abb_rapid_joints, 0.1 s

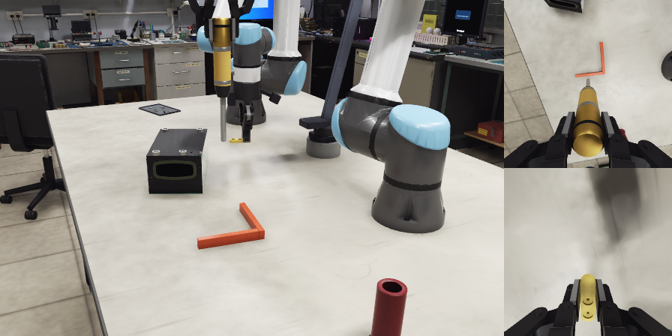R joints 45 -4 139 136 90 63, 213 -80 68, 0 -1 -100, 31 95 -1, 16. L joints -8 -15 95 80 90 -112, 449 340 401, 0 0 -100, -97 24 0, 30. Camera 755 1112 471, -40 -84 -36, -91 42 1
T_ROB_R: MoveAbsJ [45.0,-3.8,139.2,135.7,90.1,63.0], vmax, fine, tool0;
T_ROB_R: g_MoveTo 16.5;
T_ROB_L: MoveAbsJ [-8.2,-15.2,95.3,80.0,89.9,-111.9], vmax, fine, tool0;
T_ROB_L: g_MoveTo 29.6;

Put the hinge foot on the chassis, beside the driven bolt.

T_ROB_R: MoveAbsJ [44.5,-5.0,132.6,127.7,89.6,68.5], vmax, fine, tool0;
T_ROB_R: g_MoveTo 0.0;
T_ROB_L: MoveAbsJ [-8.2,-15.2,95.1,79.9,89.9,-111.9], vmax, fine, tool0;
T_ROB_L: g_MoveTo 0.3;
